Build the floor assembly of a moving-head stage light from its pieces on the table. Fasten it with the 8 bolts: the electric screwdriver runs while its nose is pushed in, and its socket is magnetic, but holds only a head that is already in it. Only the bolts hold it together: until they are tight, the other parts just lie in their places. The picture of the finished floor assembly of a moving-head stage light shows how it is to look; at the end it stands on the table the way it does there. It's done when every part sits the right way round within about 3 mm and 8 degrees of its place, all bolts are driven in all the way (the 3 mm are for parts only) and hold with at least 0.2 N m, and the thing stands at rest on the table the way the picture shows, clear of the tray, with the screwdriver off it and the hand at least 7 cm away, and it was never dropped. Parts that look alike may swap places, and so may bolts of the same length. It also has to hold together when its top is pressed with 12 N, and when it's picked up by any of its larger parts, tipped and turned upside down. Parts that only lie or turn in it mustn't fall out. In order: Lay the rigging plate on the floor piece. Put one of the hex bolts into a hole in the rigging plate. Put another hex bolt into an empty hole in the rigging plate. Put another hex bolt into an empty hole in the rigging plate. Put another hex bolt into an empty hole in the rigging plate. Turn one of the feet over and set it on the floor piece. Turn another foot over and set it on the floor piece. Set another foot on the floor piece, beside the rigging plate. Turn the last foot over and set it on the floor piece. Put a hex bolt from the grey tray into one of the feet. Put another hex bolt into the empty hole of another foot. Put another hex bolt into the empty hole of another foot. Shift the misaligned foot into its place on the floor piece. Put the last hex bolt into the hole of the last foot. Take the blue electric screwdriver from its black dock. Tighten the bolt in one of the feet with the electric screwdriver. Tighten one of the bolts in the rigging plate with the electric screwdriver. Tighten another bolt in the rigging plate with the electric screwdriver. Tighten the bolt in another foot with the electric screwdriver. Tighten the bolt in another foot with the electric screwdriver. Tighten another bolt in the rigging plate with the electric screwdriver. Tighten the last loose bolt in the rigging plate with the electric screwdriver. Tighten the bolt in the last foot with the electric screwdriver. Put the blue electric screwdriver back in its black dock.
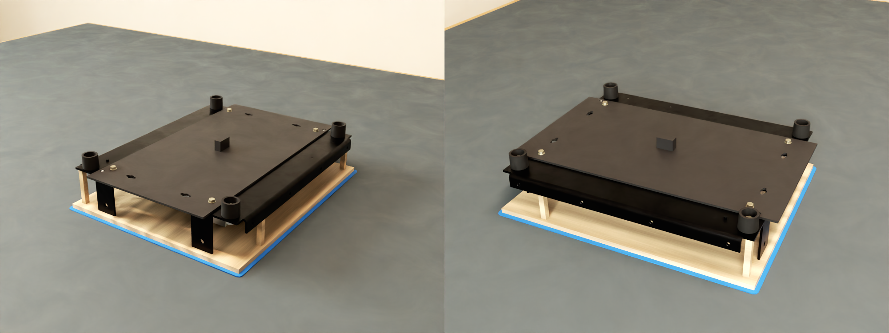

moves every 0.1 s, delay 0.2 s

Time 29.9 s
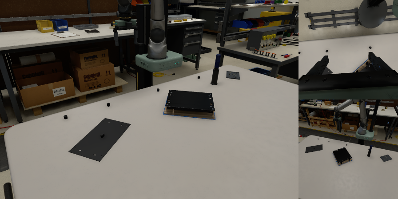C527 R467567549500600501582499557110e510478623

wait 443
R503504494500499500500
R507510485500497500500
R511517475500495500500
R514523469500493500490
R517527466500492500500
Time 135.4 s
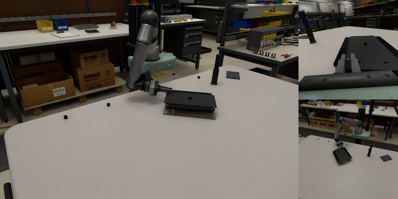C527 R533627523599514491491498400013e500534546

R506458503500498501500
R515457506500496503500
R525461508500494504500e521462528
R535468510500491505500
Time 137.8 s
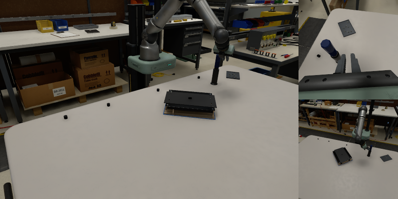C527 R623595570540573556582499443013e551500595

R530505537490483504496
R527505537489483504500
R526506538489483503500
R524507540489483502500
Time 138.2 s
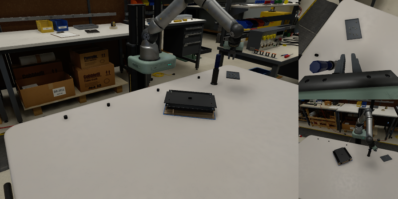C527 R638597587517584551595499469012e564505606

R523509540489483501500
R521511541489483501500
R520513542489483500503
R517516542489484499500
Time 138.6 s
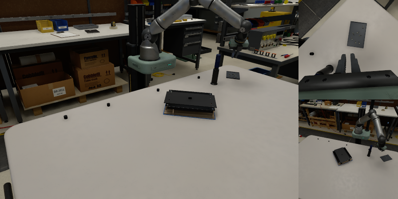C527 R648600603504592540600499492012e571509615

R514520539490485499496
R511529534492487499500
R508536527494490498500
R504541518496494498500
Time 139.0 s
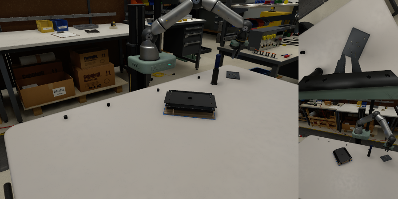C527 R656607621496597524599500517013e577514627

R501542509498497499500
R501535503
R501523502
R501510501500500500500
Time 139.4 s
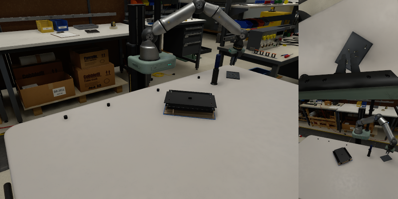C527 R658625629495598517596500528011e583522633

hold
hold
hold
hold
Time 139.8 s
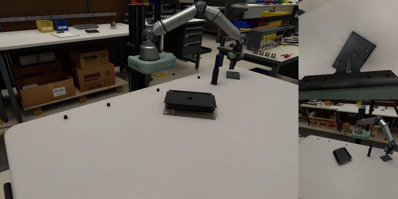C527 R658631630495598517596500528011e585526633

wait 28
R499504501500499500500
R498511503500498500500
R498516505e504507506
R498517505500499500500
R499516504
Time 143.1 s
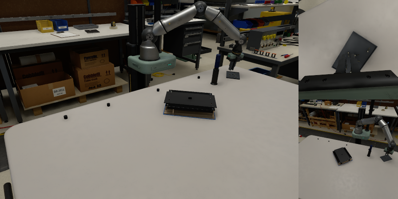C527 R658633630495598517596500529011e585526633

R499513501500499500500
R500510501
R500508501
R500505500
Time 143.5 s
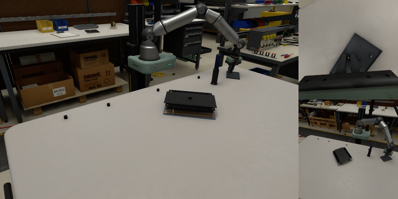C527 R657640632494598517595500531011e587530635

hold
hold
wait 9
R500501500500500500489
hold
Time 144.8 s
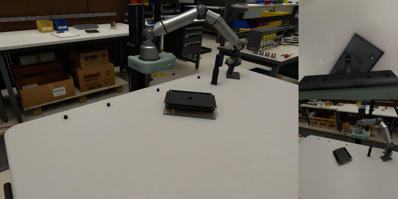C527 R657642632494598517595500531011e588531635

hold
hold
hold
hold
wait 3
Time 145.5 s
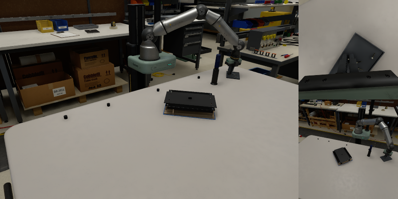C527 R657642632494598517595500531006e588531635

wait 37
R499495500
R499484500
R500470500
R500460500
R500454499500499500500
R499451497500498500500
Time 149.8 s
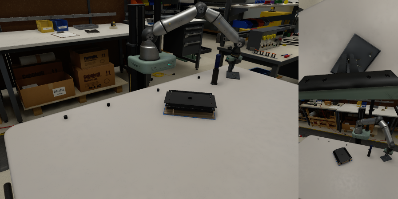C527 R657632632494598517595500531006e584524635

R497451494500496500500
R495452490500494501500
R491455485500490501500
R487459480500486500500
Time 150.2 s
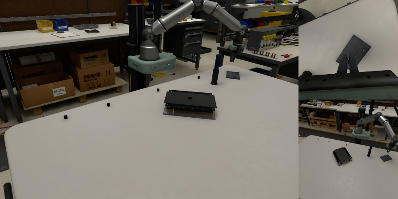C527 R656611630494598517594499535006e578514634

R482464475501482501500
R478470470502478502500
R476476465502476502500
R474480462502474503500
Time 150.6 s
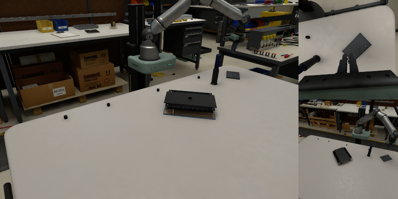C527 R651595622491598516585500553006e572507630

R473484460503473505500
R473487459503472505500
R472489458503471506500e495500486
R471491457503471508500
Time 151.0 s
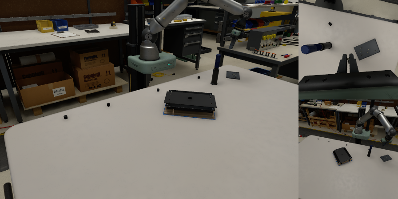C527 R638585604479597514554500584006e566502620

R472493456502471509500
R472494455501471510500
R473495455499471511500
R473496454498470512500
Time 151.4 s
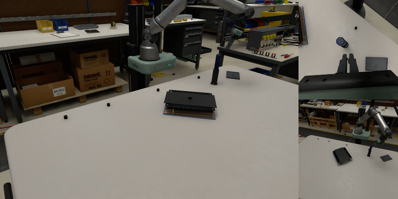C527 R626581587465594507517499598006e564503615

R472497454497470514500
R472499454495471514500
R473501453493471514500
R474501452491470514500
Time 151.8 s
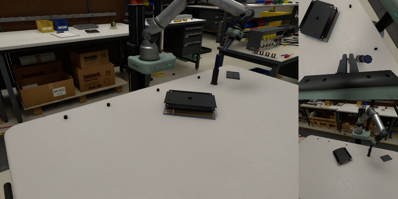C527 R613579567450586487472499596006e563503611

R475502453489470513500
R475504454487471512500
R477506454485471511500
R478510454483471511500
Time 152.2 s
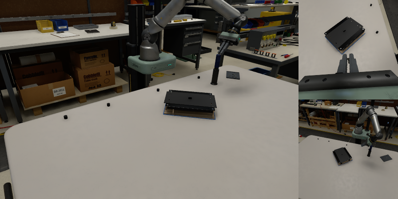C527 R599580543448568449430499571006e558498612

R480515457482473509500
R483521461482474507500
R486529468484477505500
R490537475487481502500
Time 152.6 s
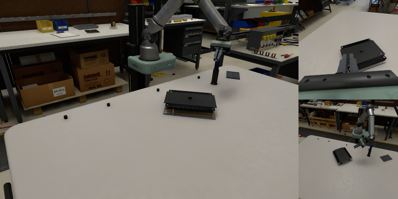C527 R589585523467543416407500537006e558498613

R494543482490486501500
R496548488494491500500
R498549493497495500500
R499547496498498500500
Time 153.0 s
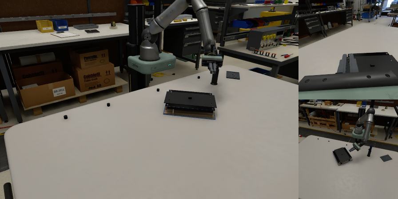C527 R585601513488526404401499512006e570511609

R500541498
R500530500
R500517501
R500507501
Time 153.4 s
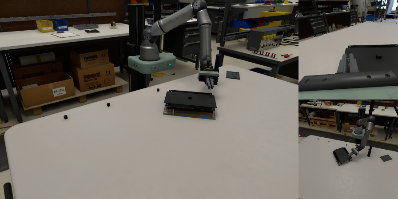C527 R584619511491523403400499509006e578523604

hold
R499500500
hold
hold
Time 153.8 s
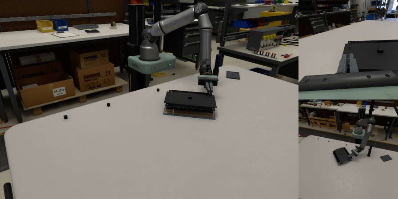C527 R584623511491523403400500509006e580527603

R500500500
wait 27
R500502501
R501504502
R501505502
R501504501
R500503500
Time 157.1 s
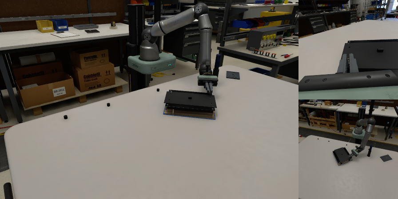C527 R584624512491523403400500509006e580528603

hold
R500501500
R500501499
hold
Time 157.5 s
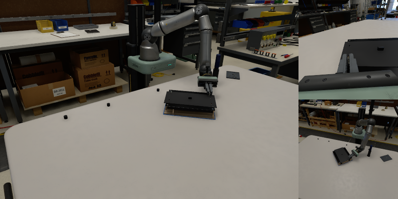C527 R584626512491523403400500509006e581529603

R500501499500500499500
R499501499499500499500
R500501499497500500500
R500501500494500501500
R500500501492500501500
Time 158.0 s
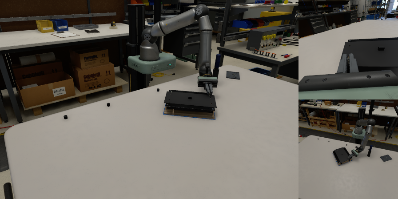C527 R585626512491521403400501509006e581530603

R500499501490500501500
R500500501490500501500
R499501502490500501500
R499501502490500500500
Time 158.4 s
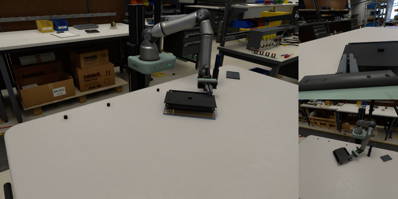C527 R585626512491508401400500509006e585538605

R500500501493500501500
R500500501
R499500500499500500500
hold
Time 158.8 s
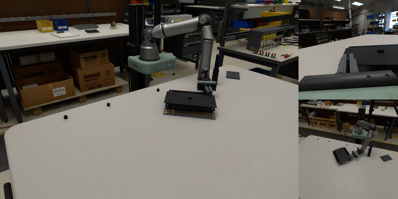C527 R585626513491497400400500509006e588544606

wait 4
R499501500
R499502500
R499503500
R499503500
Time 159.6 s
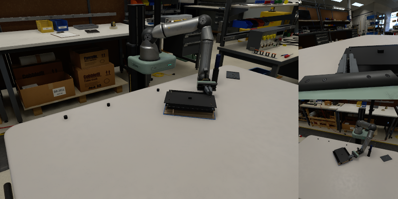C527 R585626513492497400400500508006e588544606

hold
R499501500500501500514
R499500500500501500507
hold
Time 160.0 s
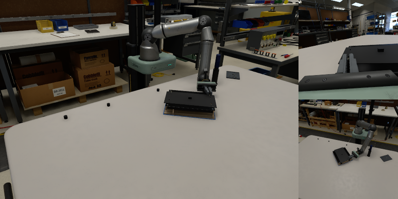C527 R585627513492497400400500508006e588545606

hold
hold
hold
hold
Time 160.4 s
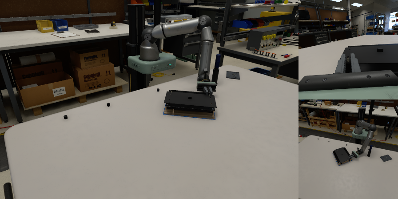C527 R584627513491497400400500509013e588545606

hold
hold
hold
hold
